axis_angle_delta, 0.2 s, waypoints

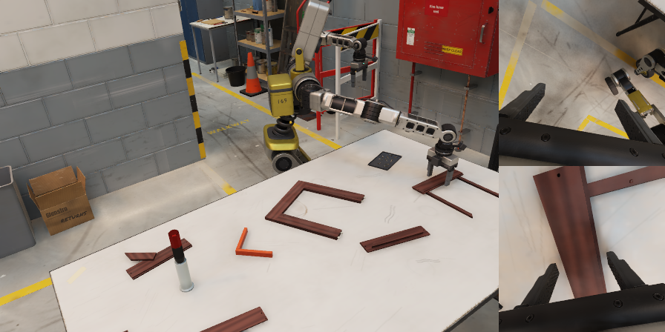R 512 -530 25, -3 5 -100, 45 -89 -6, 76. L 400 271 197, 0 0 -100, -71 -71 0, 110. Base. Camera -234 -1970 982, -1 87 -49, 99 -4 -11

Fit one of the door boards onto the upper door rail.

right position: 0.1 -0.1 -0.5; rotation: -0.49 -0.44 0.75 0.4
left position: 0.1 -0.1 0.0
base: -0.1 0.0 0.0
